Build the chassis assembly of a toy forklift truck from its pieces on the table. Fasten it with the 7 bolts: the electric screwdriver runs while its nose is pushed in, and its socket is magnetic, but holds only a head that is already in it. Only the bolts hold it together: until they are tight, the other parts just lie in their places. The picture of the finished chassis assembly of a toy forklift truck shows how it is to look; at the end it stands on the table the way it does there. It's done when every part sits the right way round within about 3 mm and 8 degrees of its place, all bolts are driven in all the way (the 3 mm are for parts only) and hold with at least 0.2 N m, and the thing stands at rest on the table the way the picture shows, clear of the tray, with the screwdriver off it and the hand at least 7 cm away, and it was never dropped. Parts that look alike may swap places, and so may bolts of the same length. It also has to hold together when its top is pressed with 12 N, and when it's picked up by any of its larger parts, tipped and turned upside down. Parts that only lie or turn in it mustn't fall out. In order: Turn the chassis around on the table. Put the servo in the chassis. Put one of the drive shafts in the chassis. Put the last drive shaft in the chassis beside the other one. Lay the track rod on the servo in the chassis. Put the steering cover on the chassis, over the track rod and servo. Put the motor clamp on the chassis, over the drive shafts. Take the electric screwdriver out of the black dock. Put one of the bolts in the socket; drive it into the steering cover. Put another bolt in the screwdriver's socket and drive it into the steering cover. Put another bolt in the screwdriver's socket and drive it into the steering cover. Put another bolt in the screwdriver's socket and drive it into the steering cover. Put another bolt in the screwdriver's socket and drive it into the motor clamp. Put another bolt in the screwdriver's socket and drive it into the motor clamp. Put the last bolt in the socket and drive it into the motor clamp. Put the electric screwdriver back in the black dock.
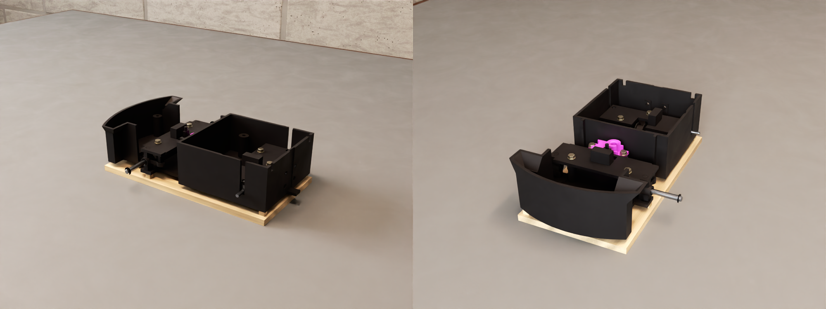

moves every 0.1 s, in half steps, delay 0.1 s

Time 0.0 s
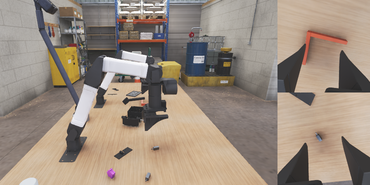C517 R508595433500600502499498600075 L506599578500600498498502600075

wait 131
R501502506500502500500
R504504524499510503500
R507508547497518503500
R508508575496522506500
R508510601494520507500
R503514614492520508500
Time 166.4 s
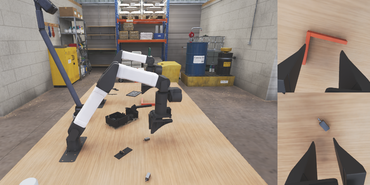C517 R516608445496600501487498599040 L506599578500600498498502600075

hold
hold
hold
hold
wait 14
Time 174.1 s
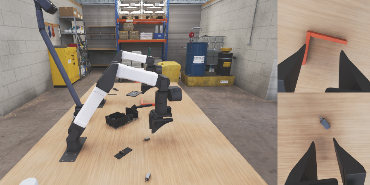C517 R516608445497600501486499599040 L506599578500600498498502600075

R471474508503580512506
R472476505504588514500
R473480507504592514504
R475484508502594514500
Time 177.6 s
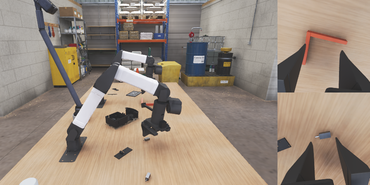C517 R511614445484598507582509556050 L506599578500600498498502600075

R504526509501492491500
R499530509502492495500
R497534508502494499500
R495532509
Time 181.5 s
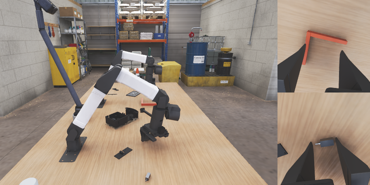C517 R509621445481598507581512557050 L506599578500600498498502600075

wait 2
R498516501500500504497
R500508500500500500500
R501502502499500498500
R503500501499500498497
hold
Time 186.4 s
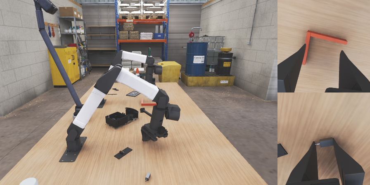C517 R509621445481598507581511557037 L506599578500600498498502600075

R543440540525482466500 L584510427468558446500
R564430560536472448500 L593510406465570437500
R571424574544464436500 L595502397462576431500
R567424587552456428500 L594492393465580428500
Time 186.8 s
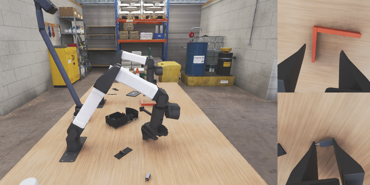C517 R511618447486598512579504561037 L512603572512598487516511598075

R558428591553450425500 L591484392466580425500
R546434589553446425500 L586476390468580425495
R546434587550444422500 L578470391470578424500
R545426585548442419500 L568464393472576425470
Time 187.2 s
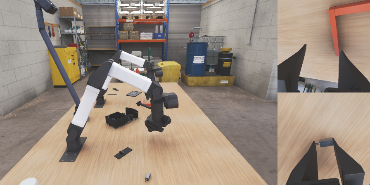C517 R518610458512593534561466572037 L522606557529589464554515582070

R540418585547440415500 L557460400475574426500
R533410584545438411500 L550452403477570425475
R525408579542438410500 L543444406477568425500
R514406574540438409500 L536436406478568422500
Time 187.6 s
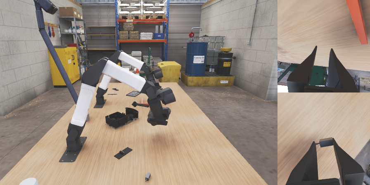C517 R522605466527581552534441574037 L528606546536577447577507563023

R506406571537438408500 L530426402477568421500
R497406569534438407500 L522418399477570416500
R487406566532438406500 L510412396479570414500
R478408561531440404500 L497408397478570412500
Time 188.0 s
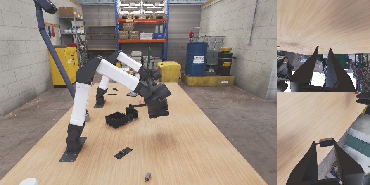C517 R522597474536561571494426567037 L531603535538561431591488540023

R470410556529440405500 L489404398477570410500
R461412551528440403500 L480402402479568409500
R455416547526440402500 L473398405478568407500
R449420543525440400500 L461398408477566405500
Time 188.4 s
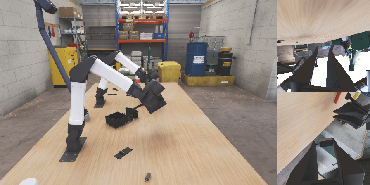C517 R518588481534536587449430549037 L529596521531541414590457512023

R441424540523442401500 L447396412477566405500
R434434534522444404500 L435398419475564404500
R429448528521448411500 L422396429475562404500
R430460523517454421500 L413398439472562403500
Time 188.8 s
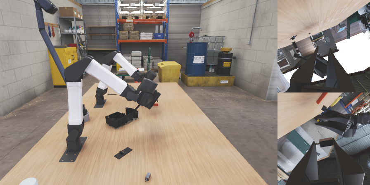C517 R511583485523518596418450529037 L523589510518525405571430495023

R438472518514462435500 L403400446472560403500
R451476512509470450500 L396404451471558406500
L391416457471554412500
L396428466474548424500
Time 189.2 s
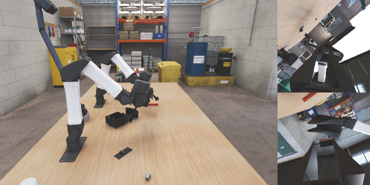C517 R503582487512509599406469514037 L511581503500511401540409490023

L411440475480540437500
L432450483484530452500
R485482506505492485500 L452458490
L465466493
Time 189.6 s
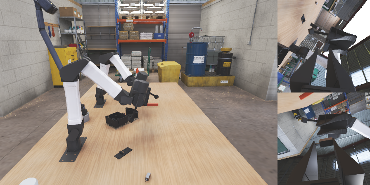C517 R503581487510508599404473512037 L502577500487506401519402492023

L472472496492510482500
hold
hold
R483486505
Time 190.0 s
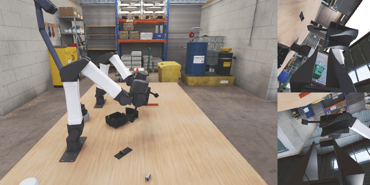C517 R503581487510507599404475511037 L500576499485505401513401493023

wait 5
L480482498
hold
hold
hold
hold
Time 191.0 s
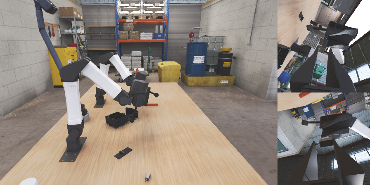C517 R503581487510507599404476511037 L500575499484504401511401494023

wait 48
L483484496
L492494492497500493500
L498500486497498493500
L494502475496498491500
L492502466494498492500
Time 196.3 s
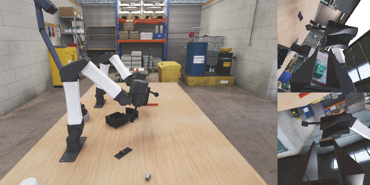C517 R503581487510507599404476511037 L499574498484503401508400495023

L496496460493498490500
L503494460494498492500
L505496461
L507496465496496495500
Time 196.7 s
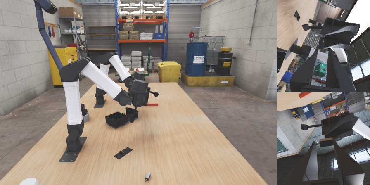C517 R503581487510507599404476511037 L498573493482502402504400497023

L510496467
L511494469
L512494473497496497500
L511492476
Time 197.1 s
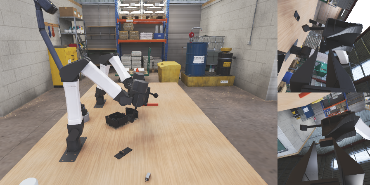C517 R503581487510507599404476511037 L497574490482502402504400498023

L511492480497498497500
L510496483
hold
hold
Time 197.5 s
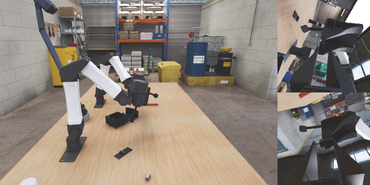C517 R503581487509507599404476511037 L496573488482501402503400498023

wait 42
L503502497501500502500
L496508500502502506500
L493512503503504507500
L493514503
L492516501506506508500
hold
L496512500504504505500
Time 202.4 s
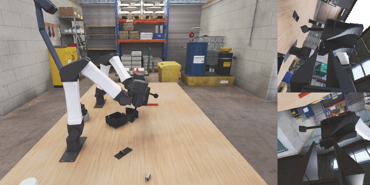C517 R503581487509507599404476511037 L496573488482501402504400498023

L499502498500500500500
L502496499
hold
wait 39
L500496500499500498494
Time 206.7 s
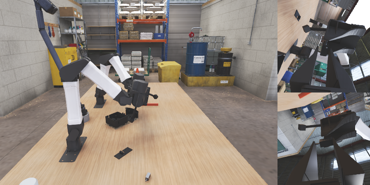C517 R502581488509507599404476511037 L496574488481502402506400497023

hold
L500496500499500498494
hold
L500498500500500500496
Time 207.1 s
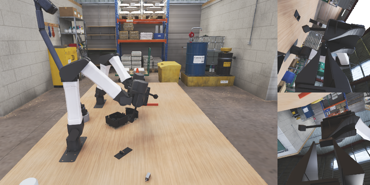C517 R502581488509507599404476511037 L496574488481502402505400497013

hold
L500498500500500500496
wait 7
R491486504501496493522
R494492502501498497500
R499496503500500500500
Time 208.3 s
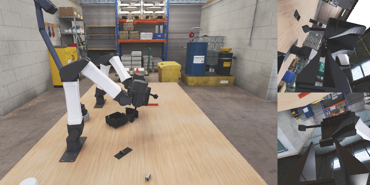C517 R502581488509507599404476511059 L496574488481502402505400497012

R499498503
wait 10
R494498496500498500500
R477502482502494504500
R469500463502492504500
R474486444502494499500
R485474435502498495500
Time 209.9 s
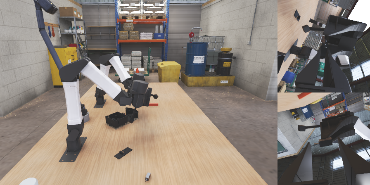C517 R502582486509508599404475510059 L496574488481502402505400497012

R491470447503500492500
hold
hold
hold
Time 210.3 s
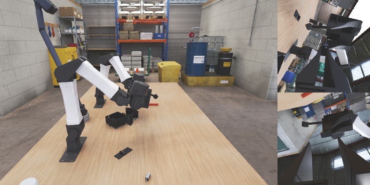C517 R502580478511507599404476512059 L496574488481502402505400497012

hold
hold
R494480496502496495500
hold
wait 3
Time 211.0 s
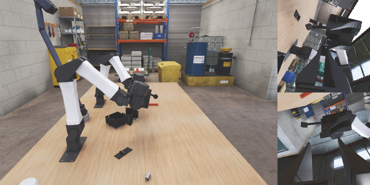C517 R501580478510507599404475512059 L496574488481502402505400497012

hold
hold
hold
hold
hold
hold
hold
hold
hold
hold
hold
hold
hold
hold
hold
hold
hold
hold
hold
hold
hold
hold
hold
hold
hold
hold
hold
hold
hold
hold
hold
hold
hold
hold
hold
hold
hold
hold
hold
hold
R495480498
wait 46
R506492493499504503500
R529518481493520518500
R559538464484538535500
R588548441479554544500
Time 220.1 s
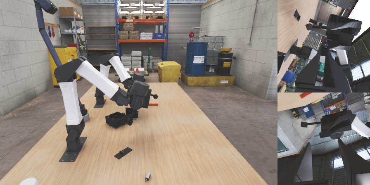C517 R501580478511507599404474512059 L496574488481502402505400497012

R606552422475564550500 L504500498504496509500
R606556407472568553500 L511506491513490531500
R598558398471570556500 L518510481521482554500
R587562392471568556500 L522502469528476571500
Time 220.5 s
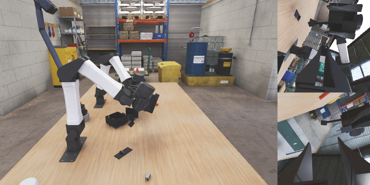C517 R513585470531518593414462536059 L496575488482502402507400496012

R574568384471568556497 L517484458530474576500
R563572378470566558496 L511476454531472578500
R551574370471566560497 L504490457535468583500
R538574364471566560500 L499528461542466589500
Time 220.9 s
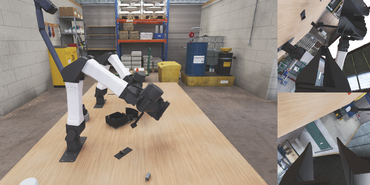C517 R526590455551536578437454563055 L498577482487510401538409485012

R521572361471564560497 L493558468549462594500
R502570360469564561500 L485570474551460596500
R486566360470562563497 L476574480554458592500
R475562359470560563500 L469580487556456591500
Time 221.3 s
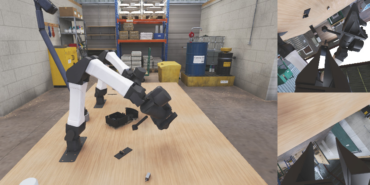C517 R532597437560556557468452582050 L497576475493522403569431479012

R462558355470558563497 L457584496560452590500
R453556353471556564500 L449580502560450585500
R440554354471554564497 L445574508562446580500
R430546356472552566500 L438568513564444575500
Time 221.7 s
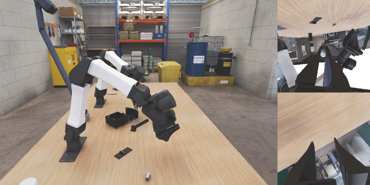C517 R531602418557575533500460592044 L492583471496541409592465480012

R417538361472550566500 L435562521567442571500
R405532369472548566500 L432558529568438567500
R399524375473546564500 L429554537570436562500
R400516382475542558500 L424554545573432554500
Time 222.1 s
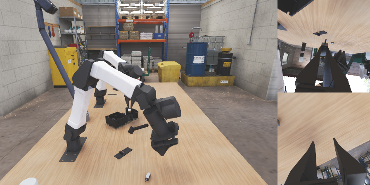C517 R524606399542590511529475592041 L483588470498561421600498496012

R411510392479538552503 L420552551575430549500
R428506413483530542500 L418548557575428540500
R445506437487524531500 L420542562577424533500
R460508463493516525497 L422534568575424523500
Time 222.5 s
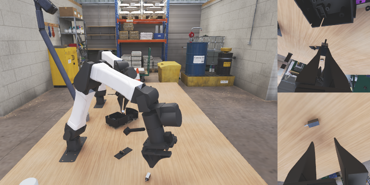C517 R514607383523597496548492587044 L472592473500581441596517523012

L427530568571426513500
L430532565567432504500
L437536557560442498500
L449540548550454496500
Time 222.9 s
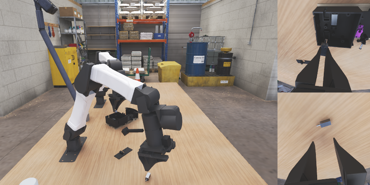C517 R511607379516598492552498585041 L460595479505594467583515554012

L464536539539466494500
L482526529
R492508491499506507503
L500516515
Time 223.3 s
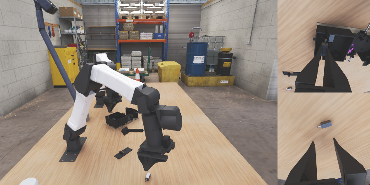C517 R510607380516598492552498585041 L453598484510599486572503569012

R492508491501506506497
hold
hold
hold
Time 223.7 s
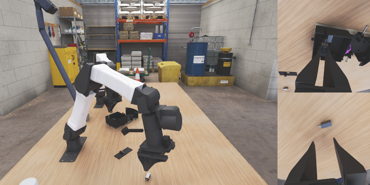C517 R510607380516598492552499585041 L453598484511599487571502571012

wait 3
R492508491501506506503
hold
R492508491501506506497
hold
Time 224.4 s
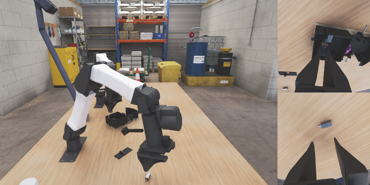C517 R510607379516598492552498585044 L453598484511599487571502571012

hold
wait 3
R492508492501506506503
hold
R492508492501504506497
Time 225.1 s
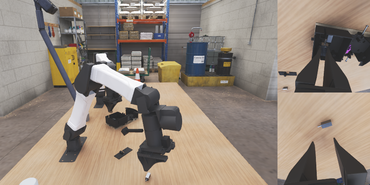C517 R510607379516598492553498585044 L453598484511599487571502571012

hold
hold
hold
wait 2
R492508492501506506503
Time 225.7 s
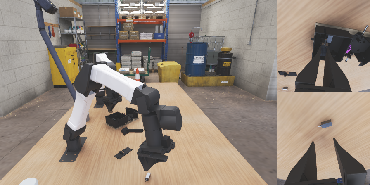C517 R510607379516598492552498585041 L453598484511599487571502571012

hold
R492508492501504506497
hold
hold
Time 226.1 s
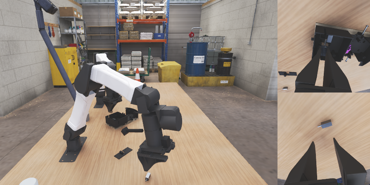C517 R510607379516598492553498585041 L453598484511599487571502571012

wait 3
R492508492501504506503
hold
R492508492501504506497
hold
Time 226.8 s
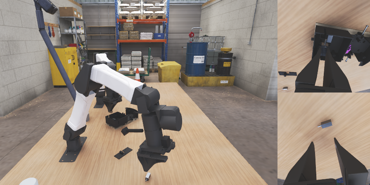C517 R510607379516598492553498585044 L453598484511599487571502571012

hold
hold
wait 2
R492508492501504506503
hold
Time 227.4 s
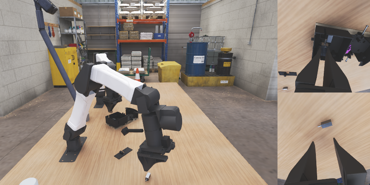C517 R510607379516598492553498585044 L453598484511599487571502571012

R492508492501504506497
hold
hold
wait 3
R492508492501504506503
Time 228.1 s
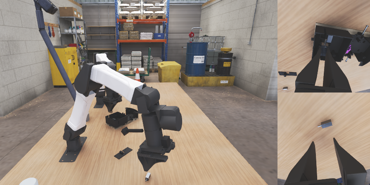C517 R510607379516598492553499585041 L453599484511599487571502571012

hold
R492508492501504506497
hold
hold
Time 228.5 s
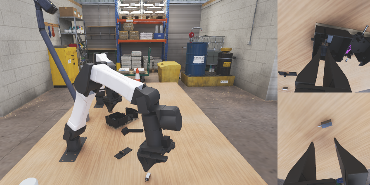C517 R510607379516598492553499585041 L453599484511599487571502571012

hold
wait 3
R492508492501504506503
hold
R492508492501504506497
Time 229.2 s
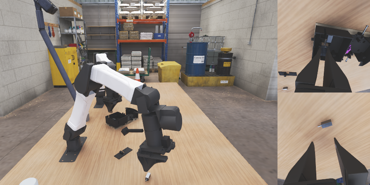C517 R510607379516598492553499585044 L453599484511599487571502571012

hold
hold
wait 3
R492508492501504506503 L501526506508500503500
L505540502503500507500
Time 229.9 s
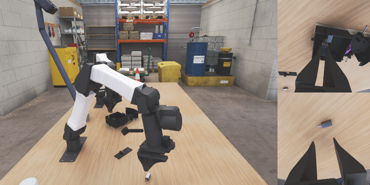C517 R510607379516598492553499585041 L453599484511599487571502571012

R492508492501504506497 L505552502504502509500
L502560506505502511500
L502560506
L501552502503502507500
